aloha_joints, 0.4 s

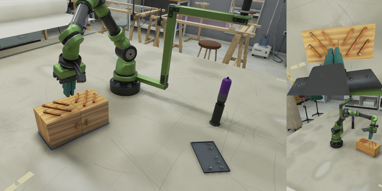R joints 23 30 49 92 -65 96 105, 416 37 940, -5 -26 -96, -98 19 0, 6. Camera 879 607 1348, -75 -42 -51, -52 85 6
[0.408, 0.527, 0.863, 1.599, -1.134, 1.682, 1.837, 0.06]

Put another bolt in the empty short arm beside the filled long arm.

[0.406, 0.536, 0.852, 1.612, -1.142, 1.659, 1.857, 0.00]
